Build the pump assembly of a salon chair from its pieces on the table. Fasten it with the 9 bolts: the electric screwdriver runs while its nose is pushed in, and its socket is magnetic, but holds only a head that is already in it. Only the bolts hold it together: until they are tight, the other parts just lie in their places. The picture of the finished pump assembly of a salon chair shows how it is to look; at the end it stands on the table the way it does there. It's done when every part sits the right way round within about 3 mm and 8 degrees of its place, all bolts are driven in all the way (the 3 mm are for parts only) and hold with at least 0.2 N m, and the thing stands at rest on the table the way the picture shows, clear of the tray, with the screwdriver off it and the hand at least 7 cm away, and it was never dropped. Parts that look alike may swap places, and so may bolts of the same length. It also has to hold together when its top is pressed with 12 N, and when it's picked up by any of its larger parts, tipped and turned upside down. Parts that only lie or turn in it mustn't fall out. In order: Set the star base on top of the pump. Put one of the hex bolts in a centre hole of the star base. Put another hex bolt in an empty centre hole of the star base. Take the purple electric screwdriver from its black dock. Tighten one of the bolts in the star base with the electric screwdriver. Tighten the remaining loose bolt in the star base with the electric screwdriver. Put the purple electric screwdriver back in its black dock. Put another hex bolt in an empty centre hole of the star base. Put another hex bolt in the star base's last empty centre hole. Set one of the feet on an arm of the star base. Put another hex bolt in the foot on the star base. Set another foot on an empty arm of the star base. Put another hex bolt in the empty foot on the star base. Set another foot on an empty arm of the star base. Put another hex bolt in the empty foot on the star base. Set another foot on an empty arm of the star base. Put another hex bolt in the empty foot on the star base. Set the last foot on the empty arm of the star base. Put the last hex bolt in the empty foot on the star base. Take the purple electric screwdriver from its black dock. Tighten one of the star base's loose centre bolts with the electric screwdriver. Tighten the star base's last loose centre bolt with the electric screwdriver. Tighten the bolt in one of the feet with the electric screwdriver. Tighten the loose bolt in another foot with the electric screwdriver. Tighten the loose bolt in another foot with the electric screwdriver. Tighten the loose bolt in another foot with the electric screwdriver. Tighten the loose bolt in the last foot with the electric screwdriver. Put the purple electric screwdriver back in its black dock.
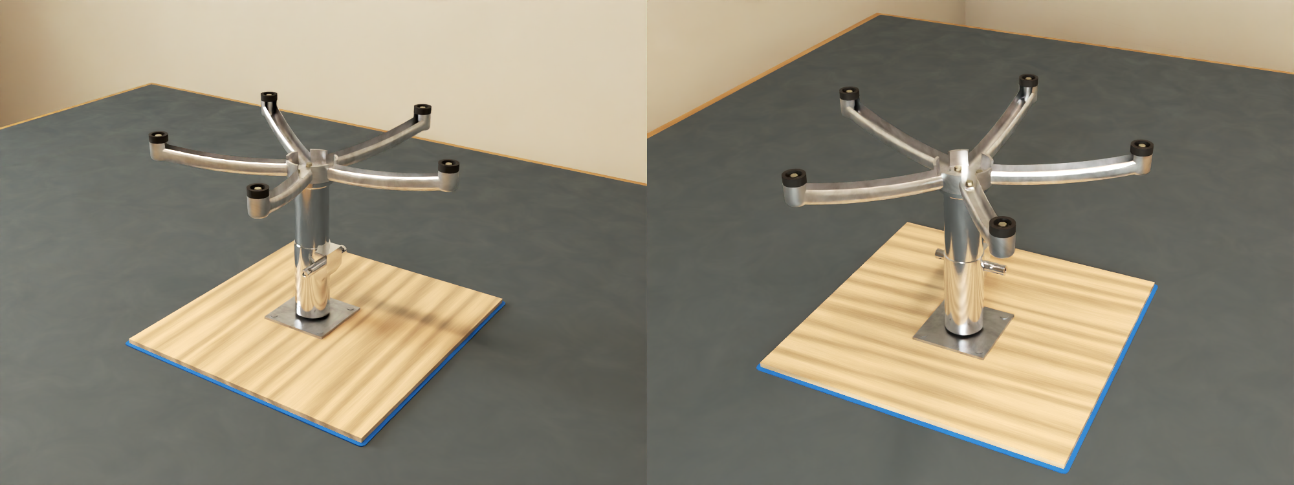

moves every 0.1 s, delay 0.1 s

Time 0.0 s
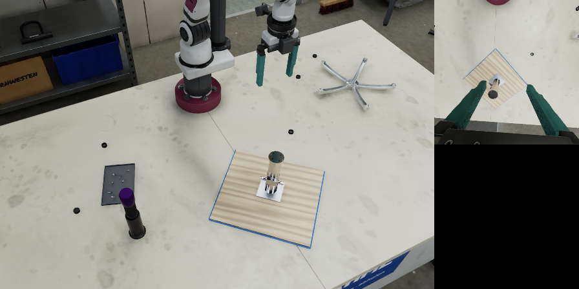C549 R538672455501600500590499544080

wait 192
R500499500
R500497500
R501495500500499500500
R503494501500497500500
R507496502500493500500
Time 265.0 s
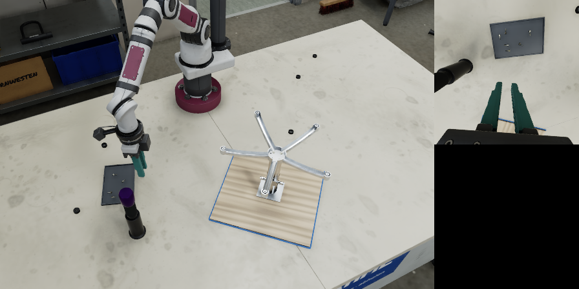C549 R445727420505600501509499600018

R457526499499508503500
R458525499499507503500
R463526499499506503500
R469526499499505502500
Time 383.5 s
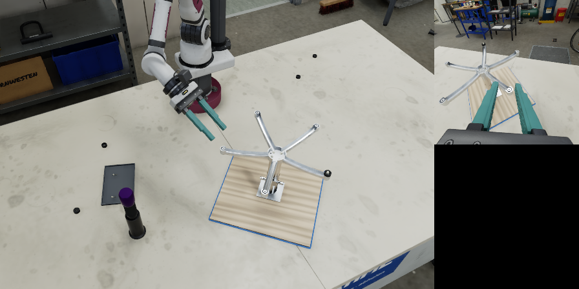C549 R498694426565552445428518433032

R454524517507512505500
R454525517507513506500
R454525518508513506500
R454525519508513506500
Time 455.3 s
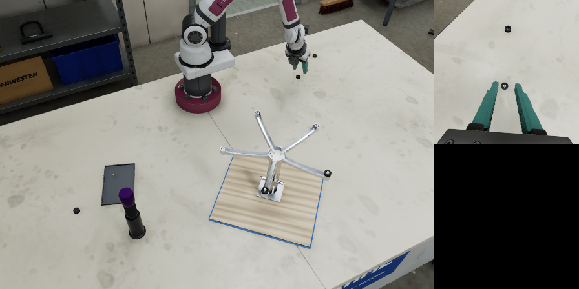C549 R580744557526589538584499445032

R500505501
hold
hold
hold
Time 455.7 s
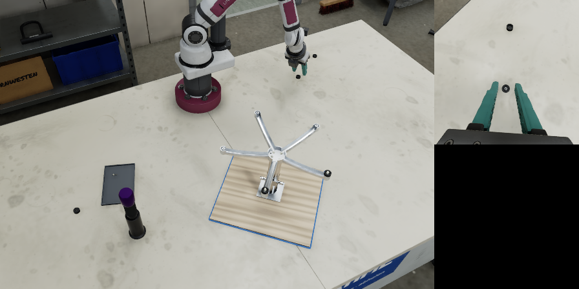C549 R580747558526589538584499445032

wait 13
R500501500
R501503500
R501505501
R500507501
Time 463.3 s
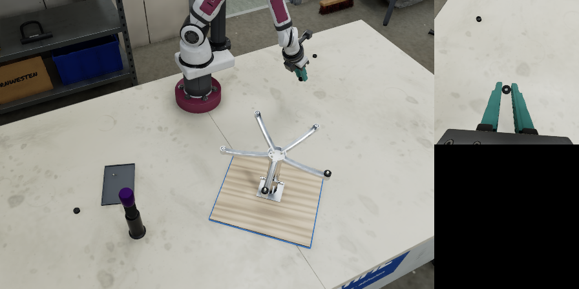C549 R576732529537588530565499424017

R494482455499514501500
R494481455499514501500
R494481454499513501500
R494481453499513500500
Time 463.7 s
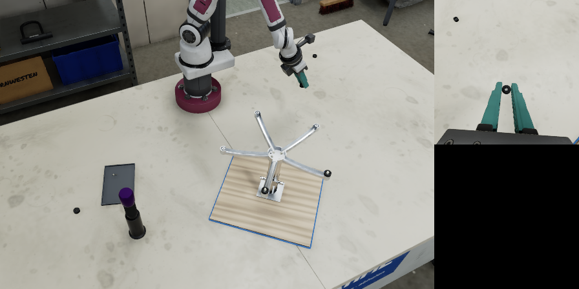C549 R573723511542588523549499413017

R494481453499514500500
R493481454499514501500
R494481454499514501500
R494481453499513500500
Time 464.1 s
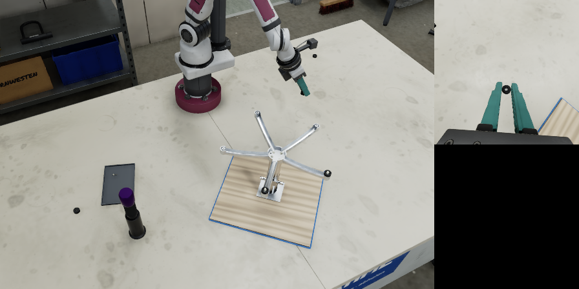C549 R571715491545588514531500405017

R494481453499513500500
R494481452499514501500
R495481453499514501500
R495482453499514500500
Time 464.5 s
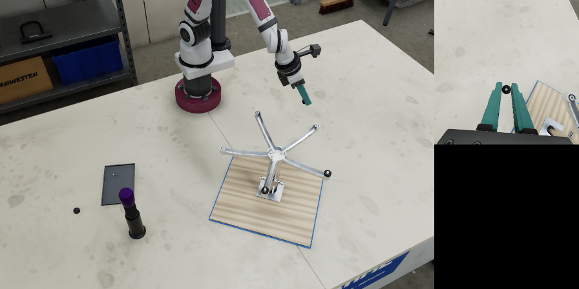C549 R568706471547588505512500401017

R494482452499514500500
R495484454499513500500
R497488459499511500500
R499493467499509500500
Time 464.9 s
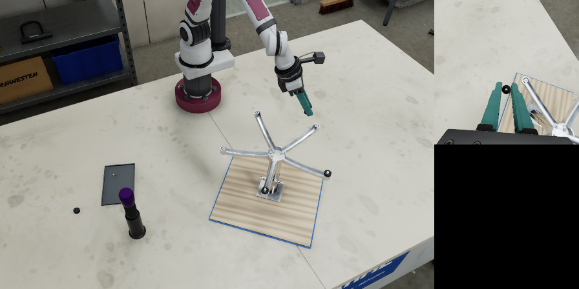C549 R566699452547588497494500400017

R501499477499507500500
R503503487499504500500
R504505494499502500500
R503503498
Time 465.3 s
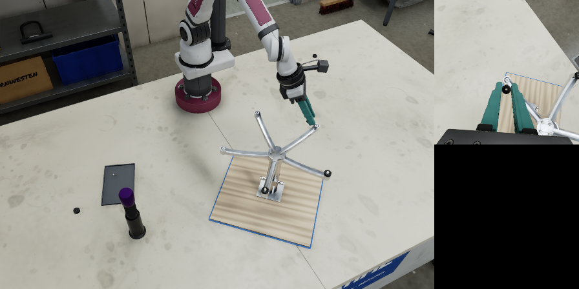C549 R566699444546588492486499401017

hold
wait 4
R500501500
hold
hold
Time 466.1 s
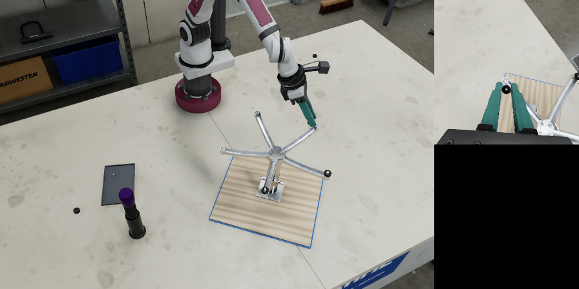C549 R567700444547588492485499401017

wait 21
R501500500
R502500499
R504500499
R506501500
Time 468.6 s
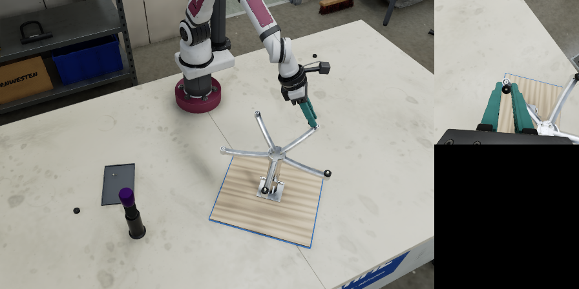C549 R567700443547588492485499401017

R507502500
R507503499
R507503499
R505503500
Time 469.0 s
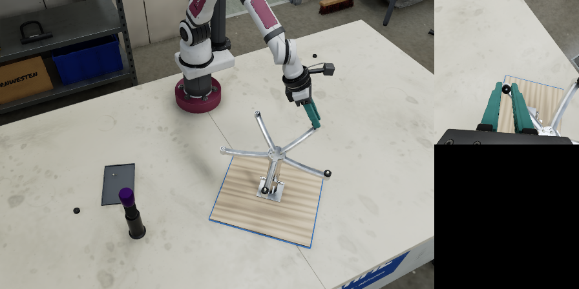C549 R570701443546588492485499401017

R502503500
R501503500
hold
R500501500
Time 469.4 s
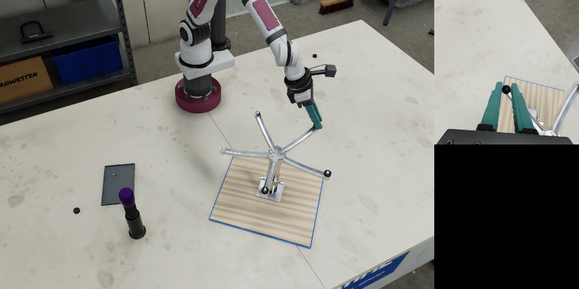C549 R571702443546588492485499401017

hold
hold
hold
hold
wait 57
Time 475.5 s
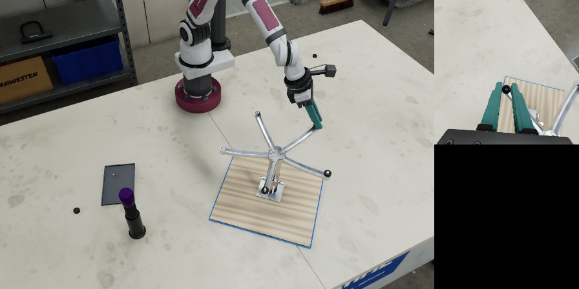C549 R571702443547588492485499401017

hold
hold
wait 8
R500501500500500500514
R500501500500500500510
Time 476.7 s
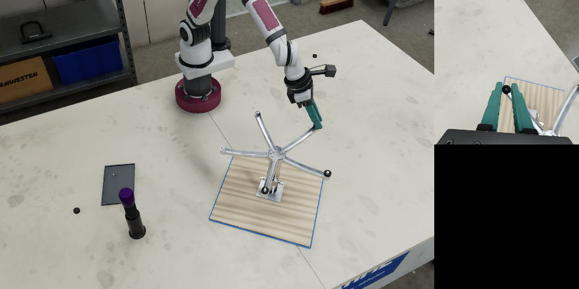C549 R571702443547588492485499401017

hold
hold
hold
hold
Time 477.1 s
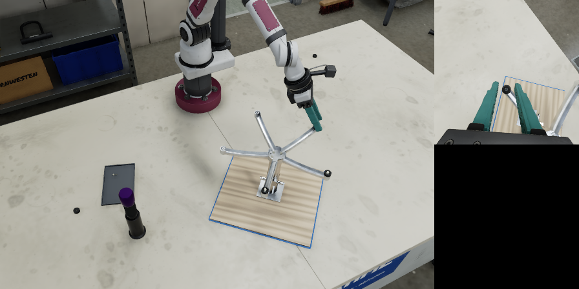C549 R571702443547588492485499401031

hold
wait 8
R500499500
R499497500
R498492500
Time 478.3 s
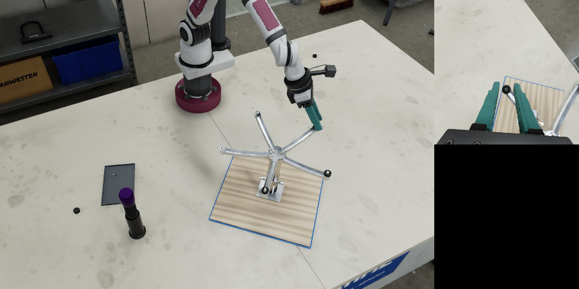C549 R571702443547588492485499401027

R497487500499499500500
R493484495497496501500
R487483490495493502500
R479486483492487504500
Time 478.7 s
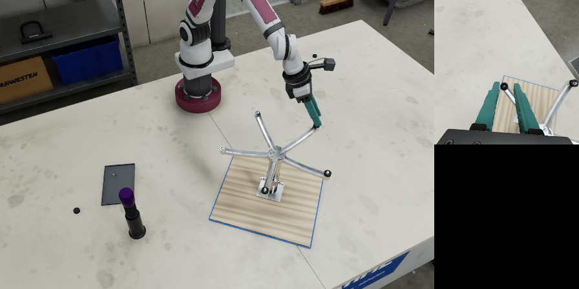C549 R569696442546588491489496401027

R472491477488481507500
R466495473486477508500
R462499472485475509491
R459501471485473510500
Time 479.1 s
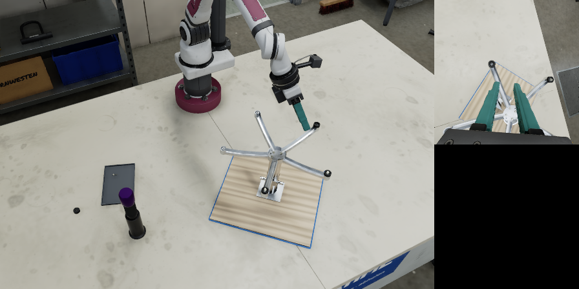C549 R556692432541590488518479404027

R457502472486472511500
R454503474487472511500
R452504477487472511500
R451504479488471511500
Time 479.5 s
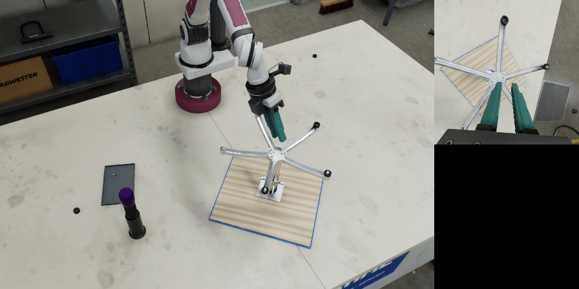C549 R538693421534593485558466426018

R451505481490471512500
R451508483491471512500
R451510485491472511500
R452513489492472511500
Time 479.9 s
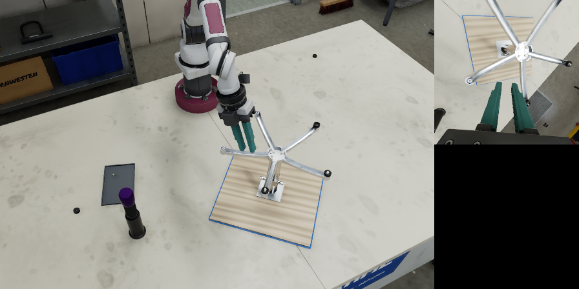C549 R517696413527595483587469462018

R452515492493472511500
R452517494494472511500
R451520496495472511500
R451522498496472511500
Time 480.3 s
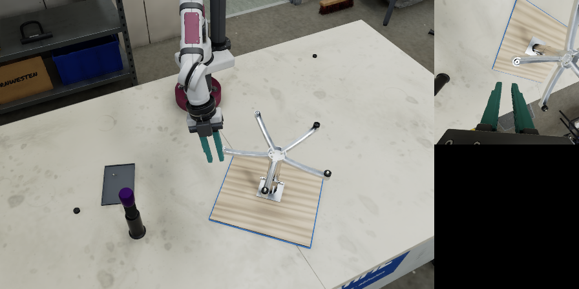C549 R497702410520597483598481504018

R452522500497472510500
R453522502498472509500
R453522503498472509500
R453523506499472509500
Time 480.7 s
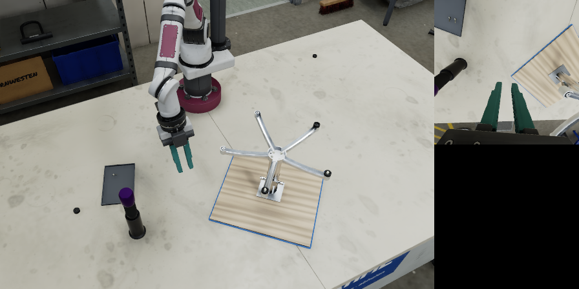C549 R476711410514598486590494544018

R453522509499472509500
R453522512500472508500
R454523514500471507500
R455523516501471507500
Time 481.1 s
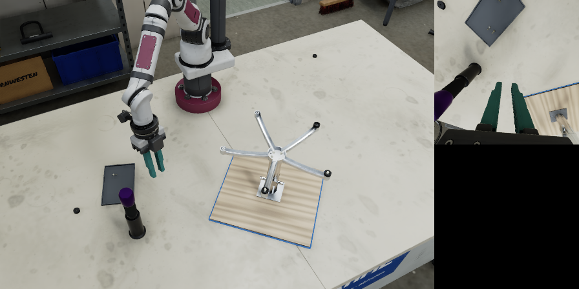C549 R457721414508599489564503577018

R456522518501471507500
R456522519502471506500
R457522520502471505500
R459523522502471505500
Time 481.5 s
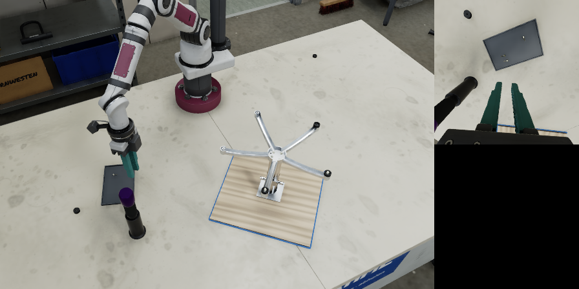C549 R438730421504600493526505596018

R460525523503471504500
R464526522503473503500
R469524520503477503500
R477522516502483503500
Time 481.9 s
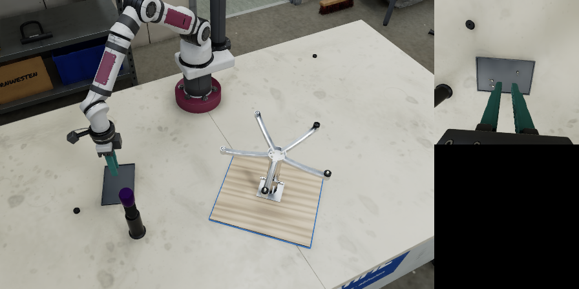C549 R422740431502600498486502599018

R484519511501488502500
R492515506501493501500
R497509502
R500505500
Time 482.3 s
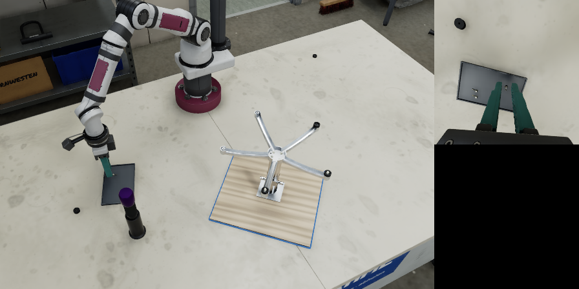C549 R416747435500600500471500596018

hold
hold
R501500500
hold
hold
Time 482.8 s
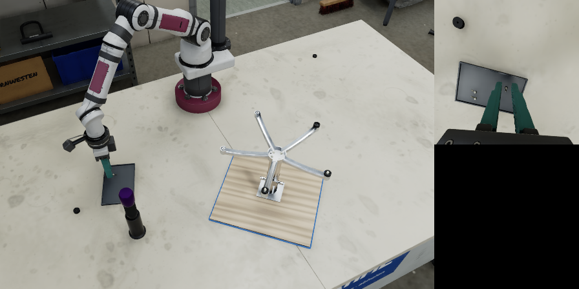C549 R416748435500600500471500596018

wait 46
R500500500500500500492
R500501500
R500503501
R500504501
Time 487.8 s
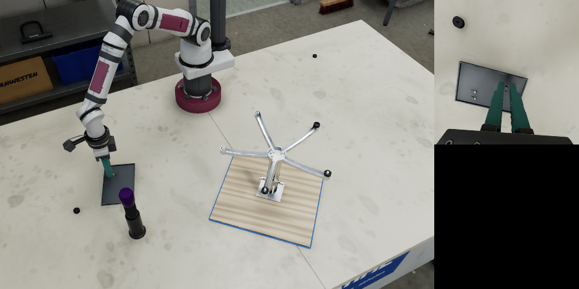C549 R416748435500600500471500596010

R500506500
R500507500
R500506500
R500504500
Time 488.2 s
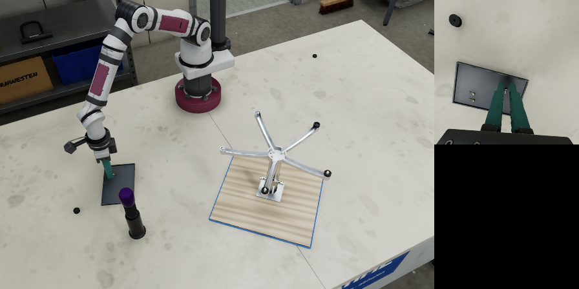C549 R416751435500600500471500596010

R500503500
hold
hold
R500500499
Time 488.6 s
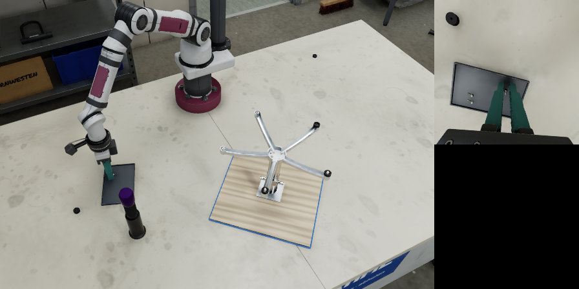C549 R416752435500600500471500596010

hold
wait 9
R500500500500500500490
hold
hold
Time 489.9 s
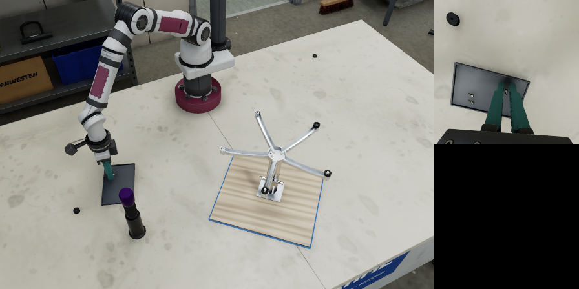C549 R416752435500600500471500596010

hold
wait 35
R500498500
R501495500
R505491500501499501500
